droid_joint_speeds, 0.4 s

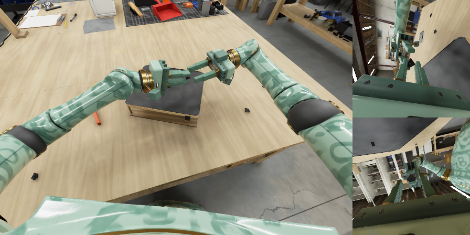R joints 74 14 -52 47 -85 113 53, 557 -20 967, -42 89 -15, -90 -43 -1, 46. L joints 51 37 -52 111 80 -31 -100, 543 10 963, 44 -88 -19, -8 17 -98, 20. Torso joints 258. Base. Camera 170 6 1279, 54 5 -84, 9 -100 0

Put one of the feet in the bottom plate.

[0.19, 0.30, -0.29, 0.03, -0.27, 0.15, -0.28, 0.64, 0.10, 0.13, -0.04, 0.21, -0.22, -0.34, 0.28, 0.84, 0.000, 0.000, 0.000, 0.000]
